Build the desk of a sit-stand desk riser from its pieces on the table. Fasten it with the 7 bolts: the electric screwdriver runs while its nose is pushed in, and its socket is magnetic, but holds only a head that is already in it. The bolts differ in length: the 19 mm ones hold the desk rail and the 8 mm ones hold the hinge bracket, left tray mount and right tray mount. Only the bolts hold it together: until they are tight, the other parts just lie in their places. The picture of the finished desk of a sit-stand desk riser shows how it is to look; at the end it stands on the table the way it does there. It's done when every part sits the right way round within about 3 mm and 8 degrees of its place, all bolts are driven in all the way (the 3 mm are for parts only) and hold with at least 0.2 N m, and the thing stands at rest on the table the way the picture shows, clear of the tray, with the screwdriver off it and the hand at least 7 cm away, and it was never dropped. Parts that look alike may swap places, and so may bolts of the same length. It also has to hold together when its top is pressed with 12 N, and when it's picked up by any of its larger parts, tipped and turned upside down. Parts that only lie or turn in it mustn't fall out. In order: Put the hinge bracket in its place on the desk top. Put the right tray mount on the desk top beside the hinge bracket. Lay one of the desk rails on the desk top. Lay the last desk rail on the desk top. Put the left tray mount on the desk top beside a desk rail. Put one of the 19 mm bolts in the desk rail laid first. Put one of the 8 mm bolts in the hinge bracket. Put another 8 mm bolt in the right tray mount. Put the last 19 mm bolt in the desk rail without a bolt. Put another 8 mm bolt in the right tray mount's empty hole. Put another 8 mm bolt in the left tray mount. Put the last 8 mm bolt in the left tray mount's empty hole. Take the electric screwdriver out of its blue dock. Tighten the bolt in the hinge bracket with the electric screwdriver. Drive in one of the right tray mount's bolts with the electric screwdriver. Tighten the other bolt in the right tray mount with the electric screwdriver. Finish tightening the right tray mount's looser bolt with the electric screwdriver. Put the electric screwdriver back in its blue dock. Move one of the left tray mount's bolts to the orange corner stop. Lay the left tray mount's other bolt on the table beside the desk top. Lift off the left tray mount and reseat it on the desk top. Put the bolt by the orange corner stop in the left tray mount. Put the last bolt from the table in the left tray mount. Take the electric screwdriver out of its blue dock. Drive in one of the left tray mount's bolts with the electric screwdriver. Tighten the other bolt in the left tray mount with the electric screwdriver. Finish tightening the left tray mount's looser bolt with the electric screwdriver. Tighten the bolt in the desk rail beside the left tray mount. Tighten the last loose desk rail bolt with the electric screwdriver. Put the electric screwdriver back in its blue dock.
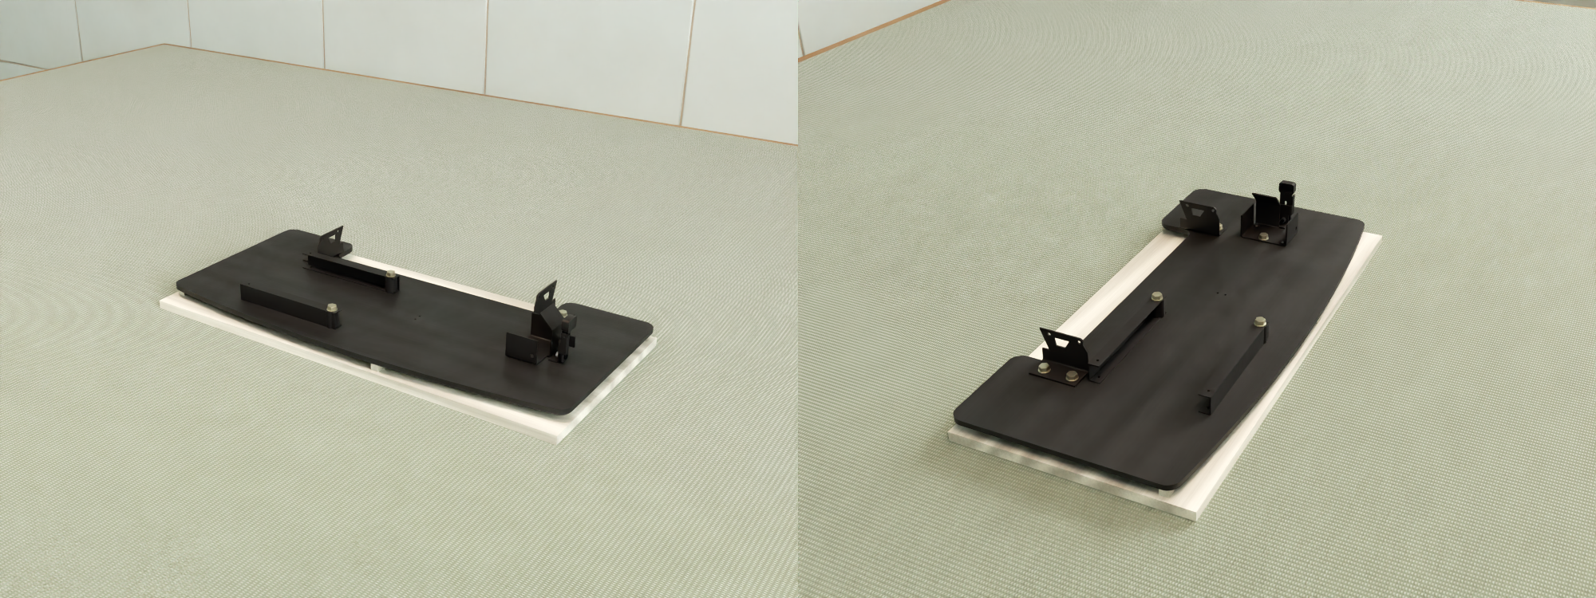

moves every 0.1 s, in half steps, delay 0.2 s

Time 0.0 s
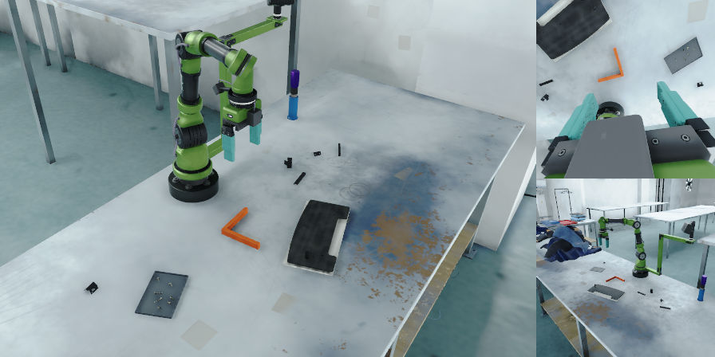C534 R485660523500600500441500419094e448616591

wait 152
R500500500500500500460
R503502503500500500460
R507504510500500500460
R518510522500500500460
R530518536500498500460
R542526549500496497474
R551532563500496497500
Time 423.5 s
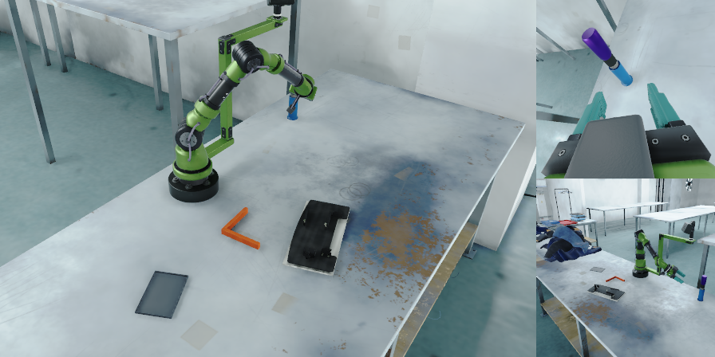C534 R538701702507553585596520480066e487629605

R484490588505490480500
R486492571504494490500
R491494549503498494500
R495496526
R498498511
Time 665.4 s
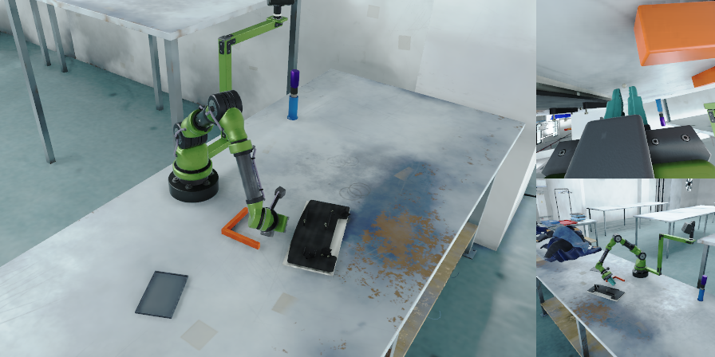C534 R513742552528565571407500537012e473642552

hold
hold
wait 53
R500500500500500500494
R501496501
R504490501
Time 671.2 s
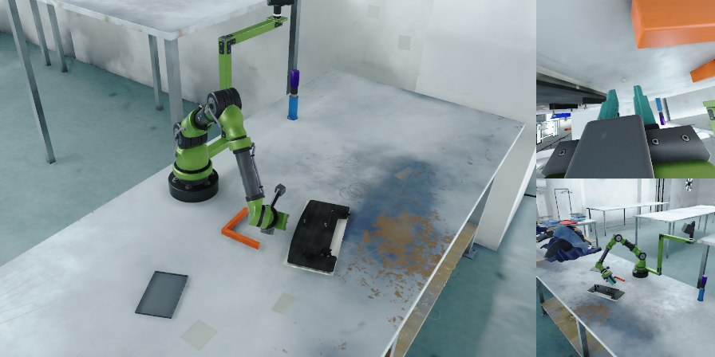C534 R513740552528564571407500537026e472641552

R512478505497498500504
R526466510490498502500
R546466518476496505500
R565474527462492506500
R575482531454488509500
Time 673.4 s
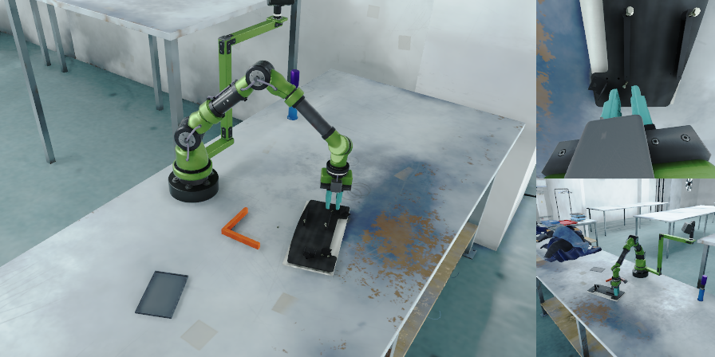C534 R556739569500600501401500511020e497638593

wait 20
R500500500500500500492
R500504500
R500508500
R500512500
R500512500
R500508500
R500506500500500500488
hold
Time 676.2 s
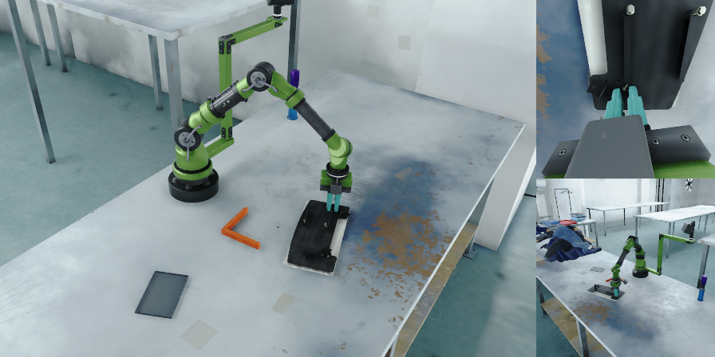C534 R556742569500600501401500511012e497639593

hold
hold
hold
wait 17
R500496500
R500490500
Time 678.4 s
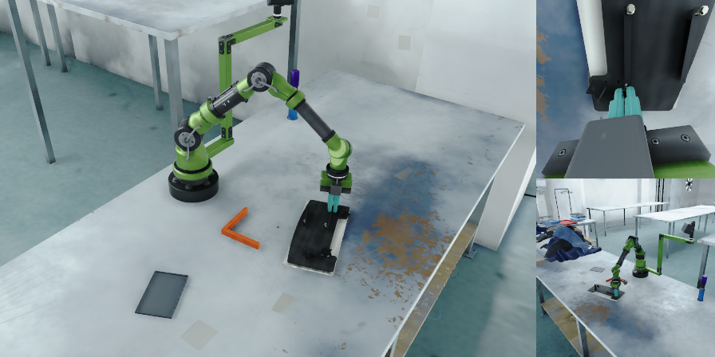C534 R556742569500600500401500511005e498639593

R506482511499492499500
R511478526499482499500
R517486543500454500500
R524496557500422500500
R524510560500414500500
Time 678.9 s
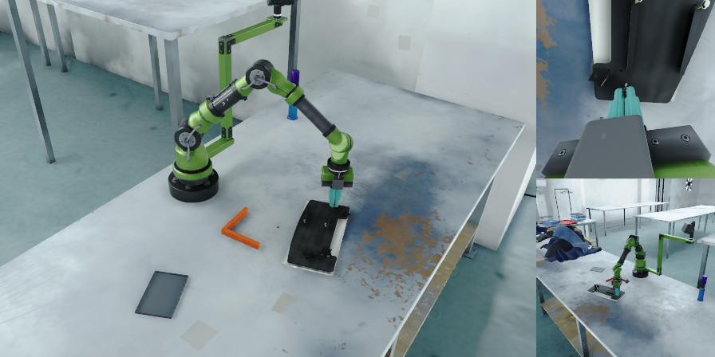C534 R558738575500600500400500493005e497638594

R521520554500422500500
R516524536500448500500
R508528515500476500500
R503522506501492499500
R501512501
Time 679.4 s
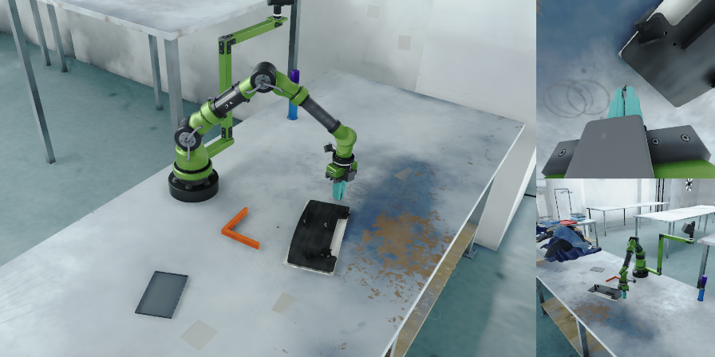C534 R563743586500600500420500440005e499641595

R500504500499500499500
R500502500
hold
hold
hold
hold
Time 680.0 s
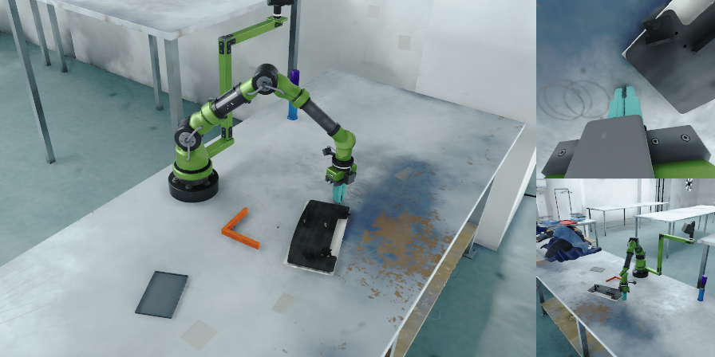C534 R563745587501600499421500438005e501642595

hold
R501502499
hold
R501504501
hold
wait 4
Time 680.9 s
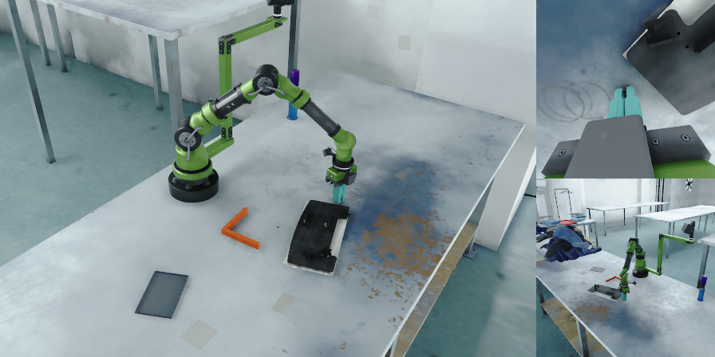C534 R564746587501600499421500438005e501643595

hold
R499500499500500500514
R499500499500500500506
hold
hold
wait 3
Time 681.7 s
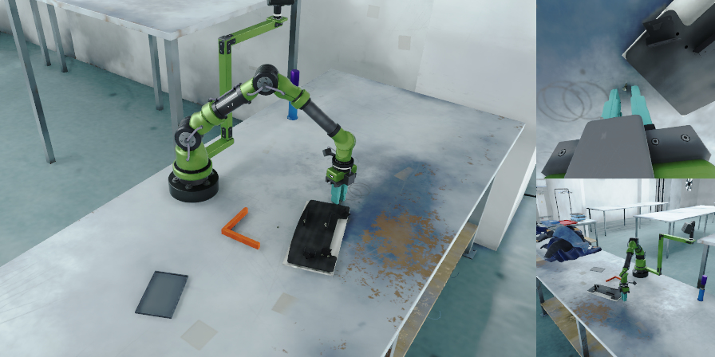C534 R564746587501600499421500438014e501642595

hold
R500496500
R500490500
R501486501500500500514
R500486500
R500488500
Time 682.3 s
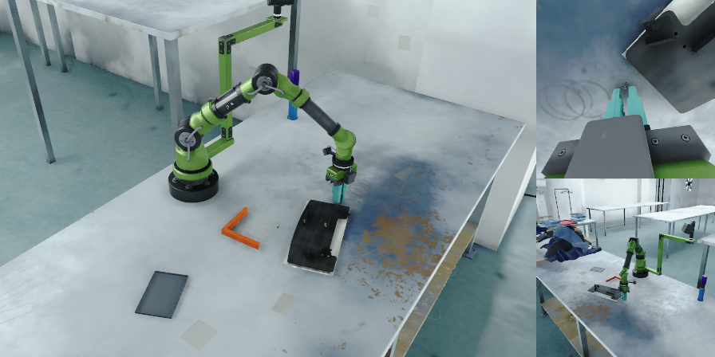C534 R564744587501600499421500438011e500642595

hold
hold
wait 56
R500498500500500500515
R500492500
R500484497503506497500
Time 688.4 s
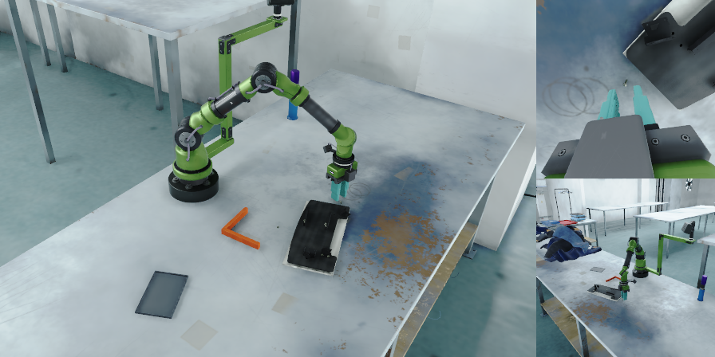C534 R564742587501600499421500438025e500641595

R500474494510520493500
R498468493516538488500
R500466489528558482500
R501468482536572479500
R502472474542574481500
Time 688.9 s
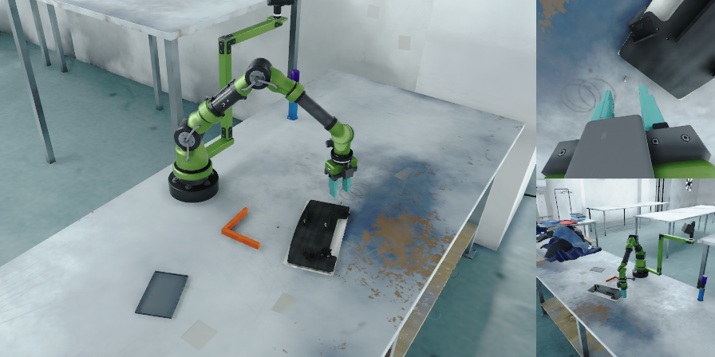C534 R564736586509599508410512457040e496637593

R502480469546572485500
R503488465551570489500
R504494463553566492500
R504498463561564496500
R504502460562560497500e493522442
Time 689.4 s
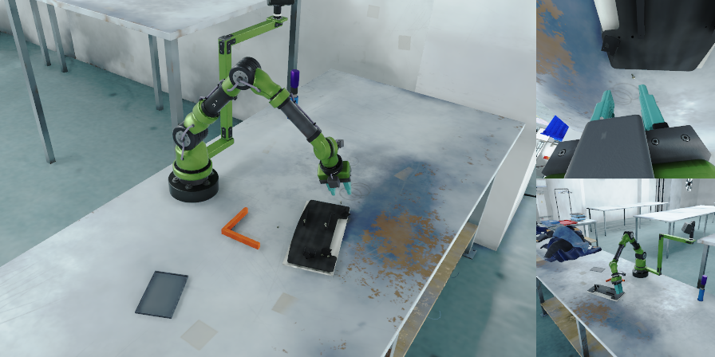C534 R564730577538587533409527533040e486632581

R502506456552548499500
R501510463540532501500
R502516477521516501500
R501518490
R500514497
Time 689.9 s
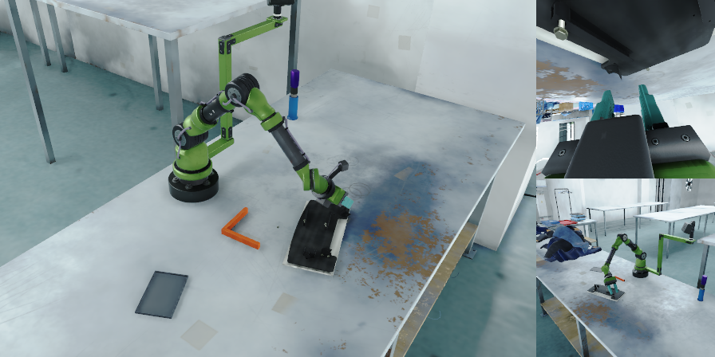C534 R565732567556567548435500576040e484638566

R501508499
hold
hold
hold
hold
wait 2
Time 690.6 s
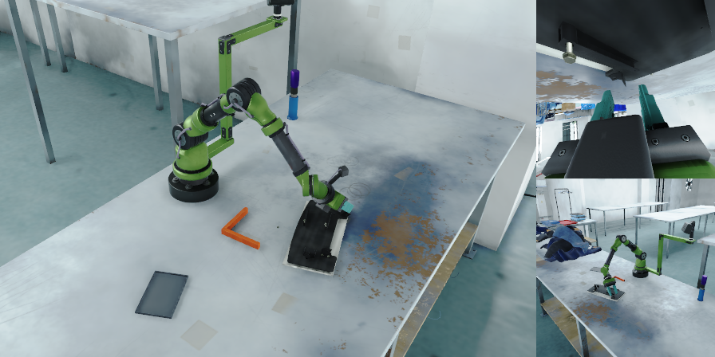C534 R565735566557567548435500576040e485640564

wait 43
R500500500500500500469
R500502500
R501506501
R500512503
R500520503
R500520500
R501512499500500500488
hold
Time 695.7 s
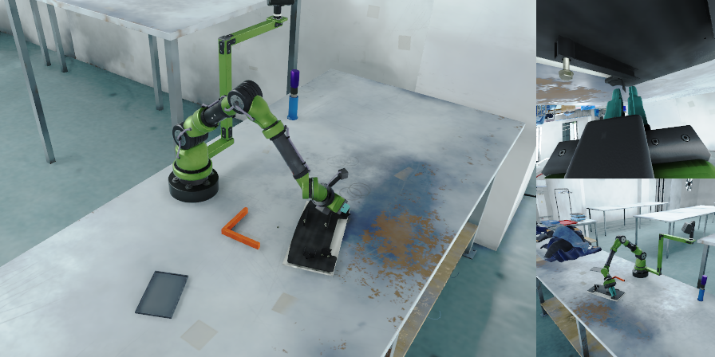C534 R565738566557567549435500576009e486642563

R499504499
hold
hold
hold
hold
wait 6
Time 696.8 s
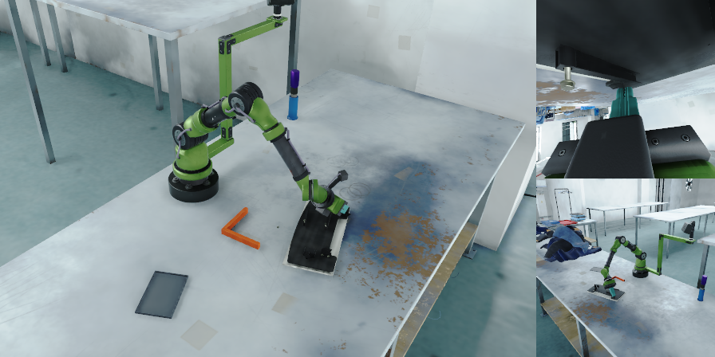C534 R565739566557566549435500576001e486643563

hold
hold
hold
hold
hold
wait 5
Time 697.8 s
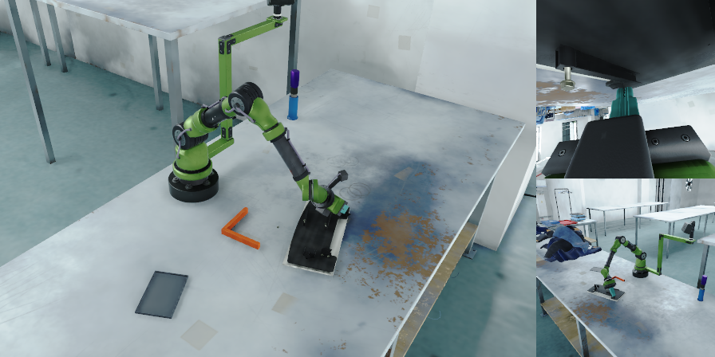C534 R565739566557566549435500576001e486643563

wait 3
R500502500
R500496500
R497488503500500503500
R492474509502500504500
R487468520503504514500
R479474538507508534500
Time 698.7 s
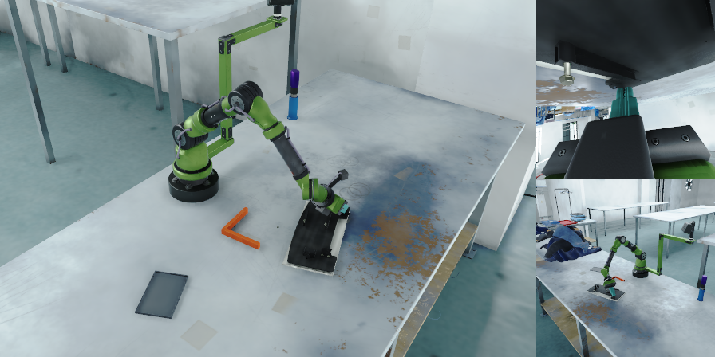C534 R565738566556567549435500576001e486642563

R474484546511512551500
R472492548511516565500
R474496546507522572500
R475496545502524575500
R476498543496526575500
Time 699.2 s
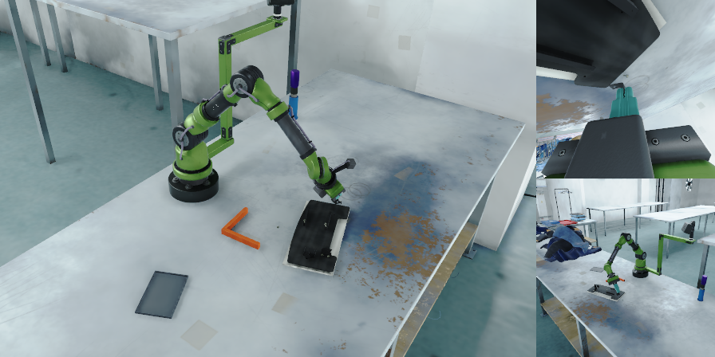C534 R559732576534580550447472580001e488635577

R476502543490528573500
R476504543485528573500
R473506544479528573500
R472508545473528570500
R474512546467526568500
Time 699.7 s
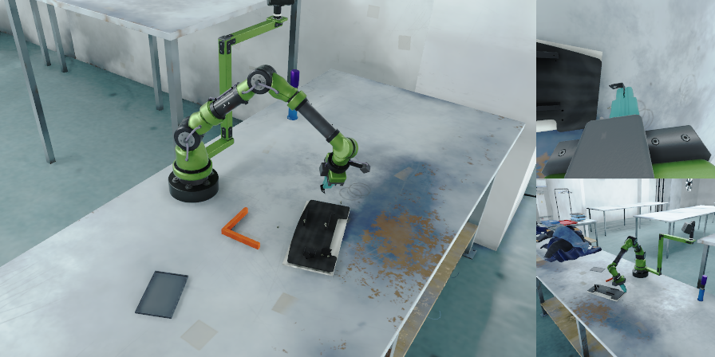C534 R552731588485589543497457590001e500642592

R475520545466522561500
R478532539471516546500
R481538529480510531500
R491534516491504513500
R497524503497502503500
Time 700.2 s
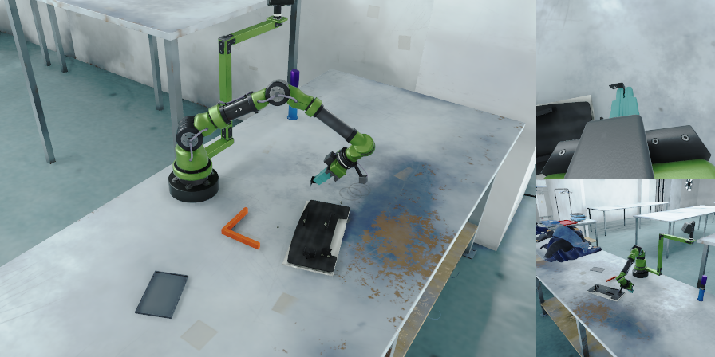C534 R545736600442577526535494594001e511658604

R501514499
R501508499
hold
hold
hold
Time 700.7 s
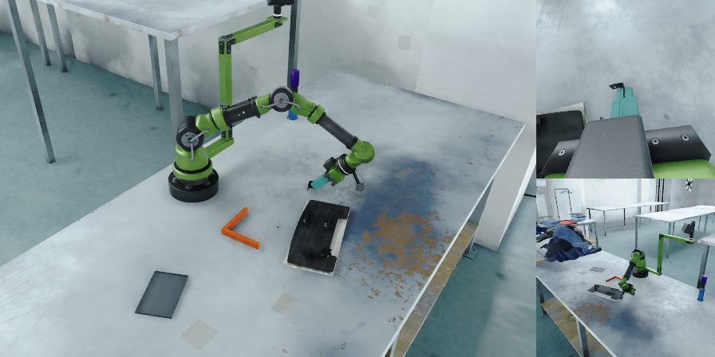C534 R544742602438575524537501593001e513663606

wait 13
R500504500
R500506500
R500506500
R500504500
hold
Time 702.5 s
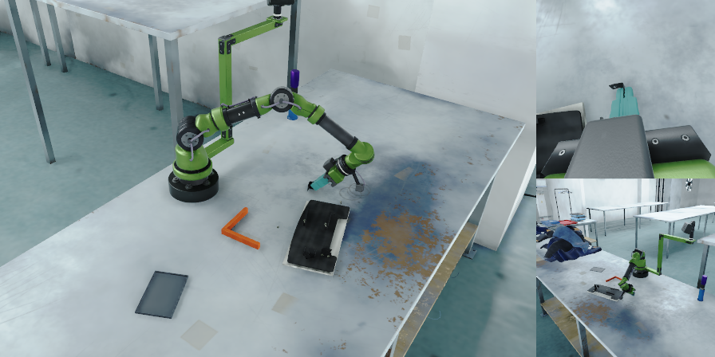C534 R544743602438575524537500593001e514663606

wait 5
R500500500500500500514
R500500500500500500508
hold
hold
hold
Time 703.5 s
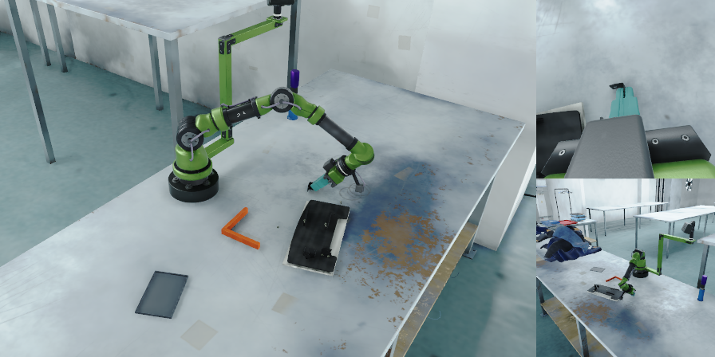C534 R544744602438575524537500593007e514663606

R500498500
R500490500
R500482500
R500474500
R500466500
R500464500
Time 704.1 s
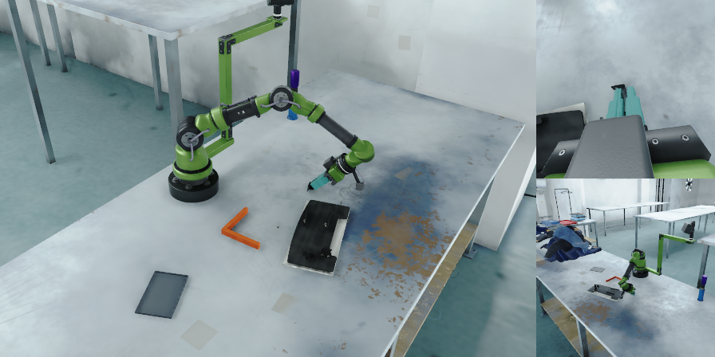C534 R544741602438575524537500593007e513662606

R500472500
R500484500
hold
R500498500
hold
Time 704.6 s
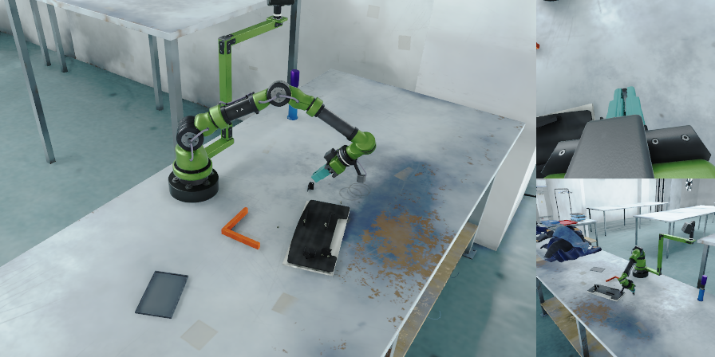C534 R544734602438575524537500593007e511658606

hold
Re502506515
hold
hold
hold
hold
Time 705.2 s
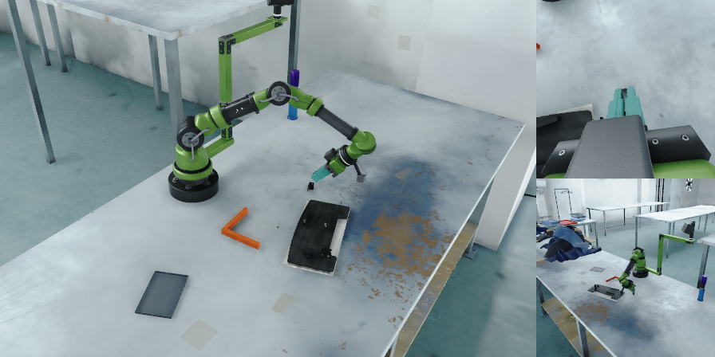C534 R544734602438575524537500593007e512659608

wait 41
R500500500500500500525
R500498500504498498500
R499496499507496495500
R496494499520488481500
R496494499541476464500
R494494497553466448500
R494496497555460437500
R494496497552458431500
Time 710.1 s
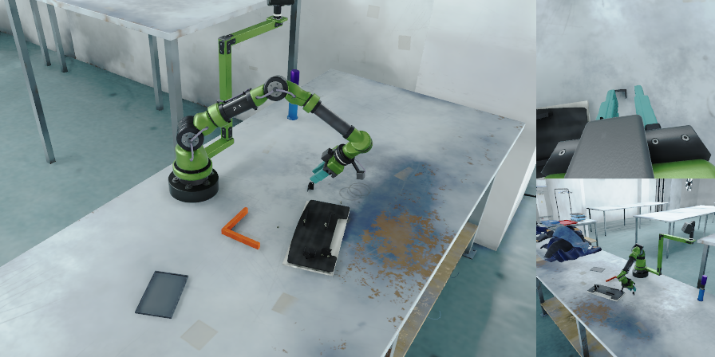C534 R544733602447578532526479594032e508652605

R494496497547458429500
R494498497539460425500
R494500497532460421500
R493500496524460418500
R493500496518462419500
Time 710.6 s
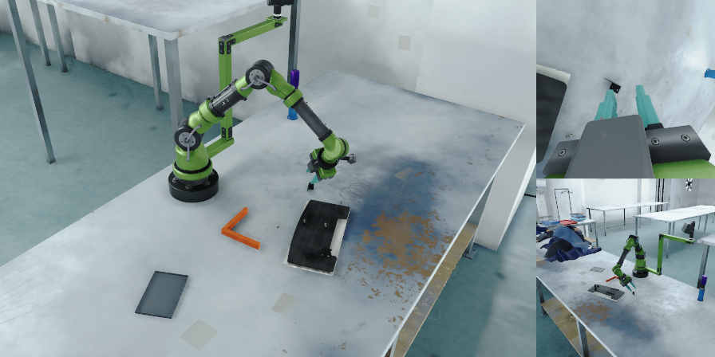C534 R542732601484581556462442572032e495637592

R493500496512466419500
R493502496507470419500
R496508496502478439500
R497514497500488467500
R499516499
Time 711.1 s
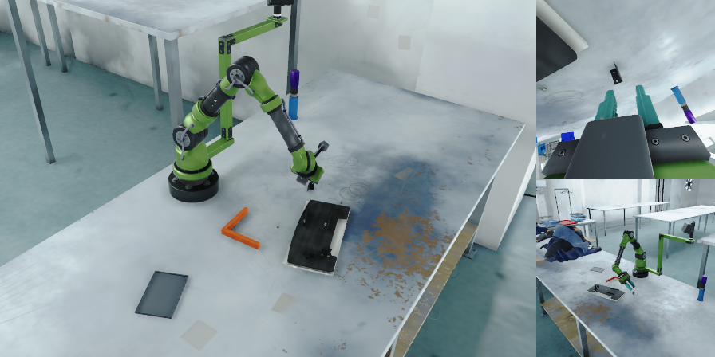C534 R540732601522569569411486543032e483631579

R500512500500498497500
hold
hold
hold
hold
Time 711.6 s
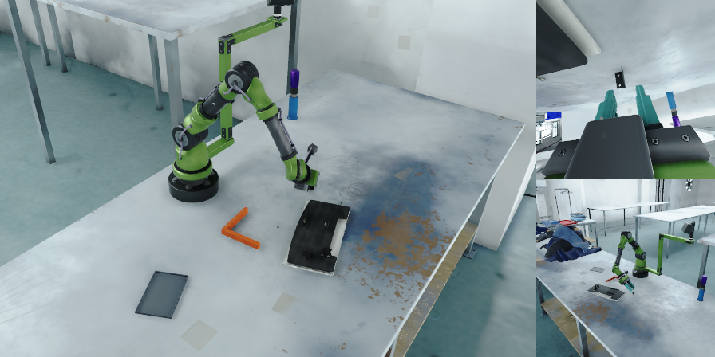C534 R539735600528565570407500537032e483633576

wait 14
R500502500500500500478
hold
R501506501
R501520501
R499532501
R500530500
R500524500
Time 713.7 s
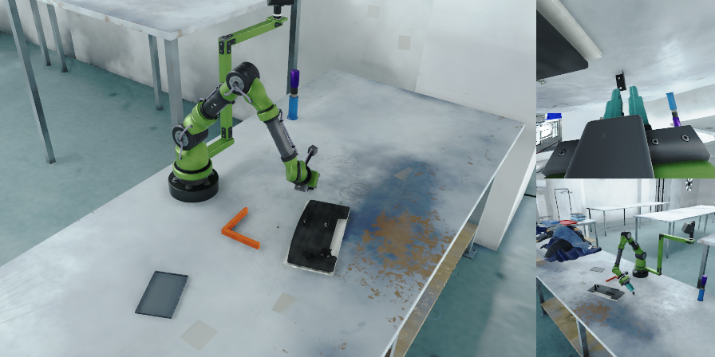C534 R540737600528565570407500537010e485634575

R500514500
R500508500500500500490
hold
hold
hold
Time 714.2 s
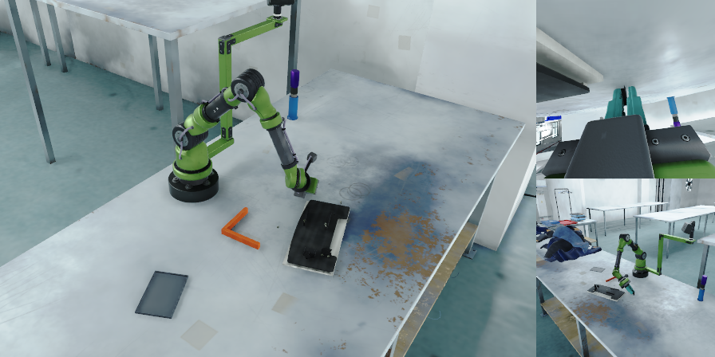C534 R540743600528565570407500537010e488637572

hold
hold
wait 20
R500498500
R500492500
R500478497499500499500
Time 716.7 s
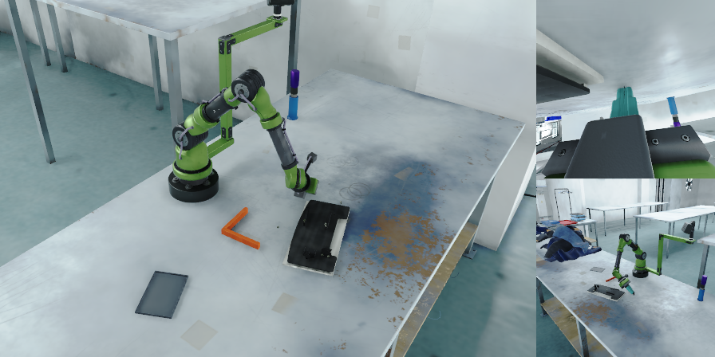C534 R540743600528565570407500537000e488637572

R500462494496498496500
R508456480484490482500
R518456462466480463500
R524466454451472452500
R525478452440464447500
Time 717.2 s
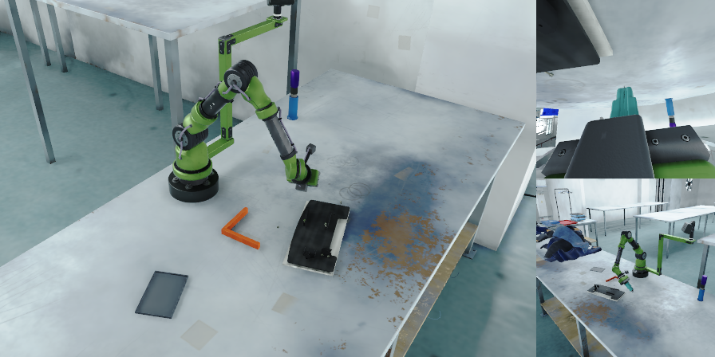C534 R541735597531569565406513532000e483632576

R525488452434460450500
R525494452433460457500
R526498454432458462500
R525498452429458467500
R523498451427458473500
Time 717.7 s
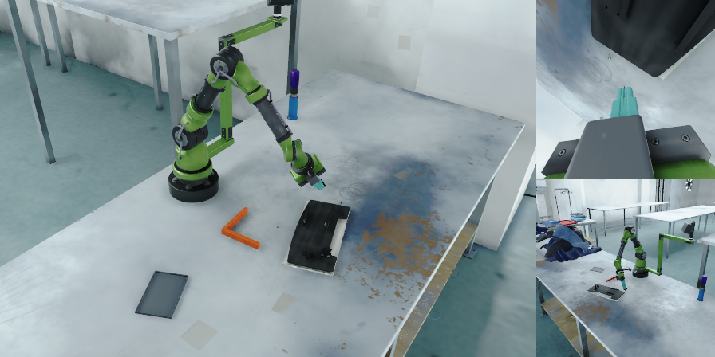C534 R548730584548581534421557476000e473625581

R524500454424458479500
R523504451423456486500
R527508444420456492500
R529512442433464496500
R526522448455478499500
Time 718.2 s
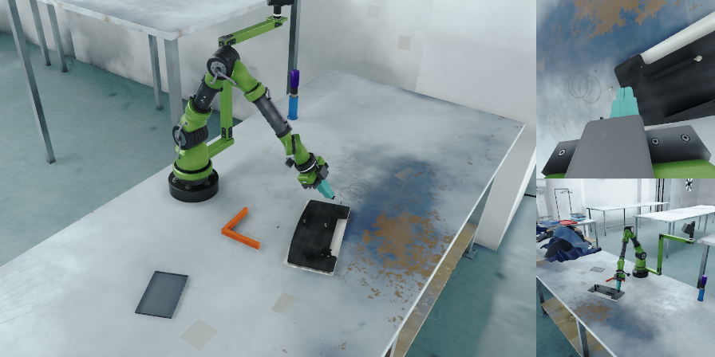C534 R554730570558582497456528415000e471624580

R518528462475488501500
R508526483
R501520496497500500500
R500512500
R500506500
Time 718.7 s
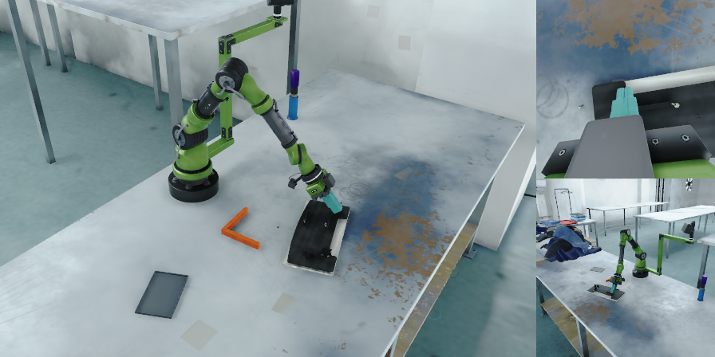C534 R559737560560578482470501405000e477630572

hold
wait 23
R500502500
R499504499
R499506499
R499506501
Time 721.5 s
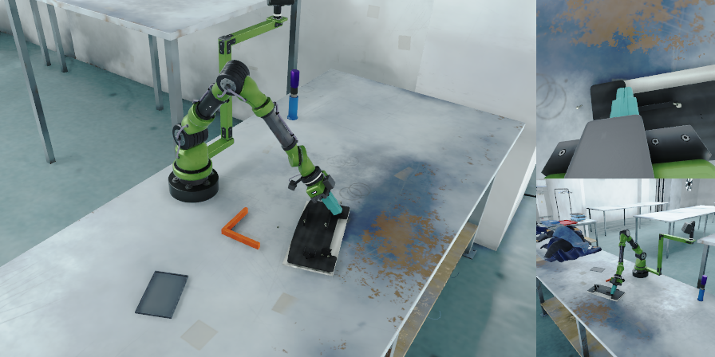C534 R559738560560578482470500405000e478631571

R499504501
R500502500
hold
hold
hold
Re505498507
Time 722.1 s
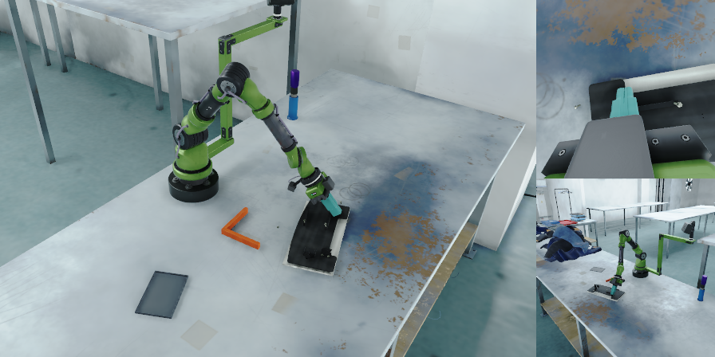C534 R559739560560578482470501405000e478632570

hold
R500502500
hold
hold
hold
hold
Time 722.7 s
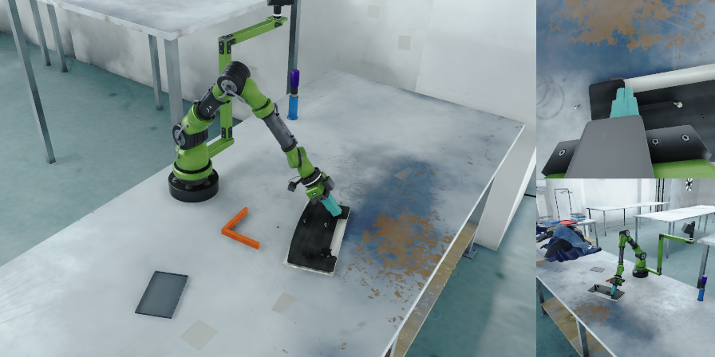C534 R559739560560578482470501405000e478632570

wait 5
R500502500500500500514
R500502500500500500509
hold
hold
hold
hold
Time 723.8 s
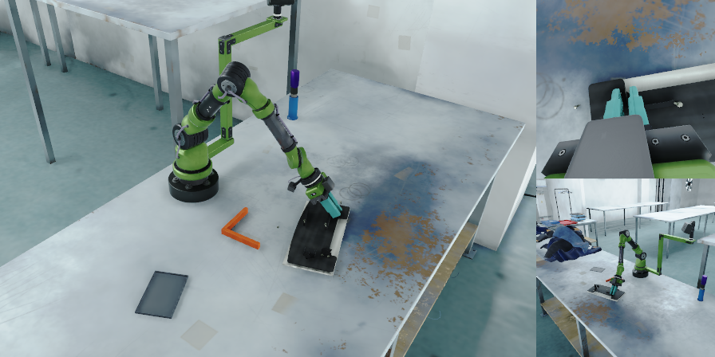C534 R559739560560578482470501405014e478632570

R500498500
R500494500
R500488500
R500478500
R500468500
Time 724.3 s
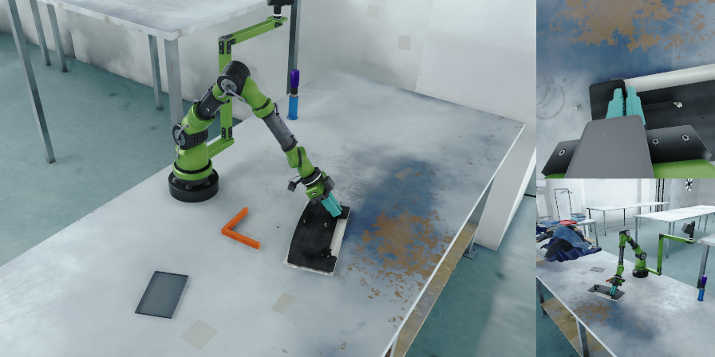C534 R559738560560578482470501405008e478632571

R500470500
R500478500
R500490500
hold
R500500500
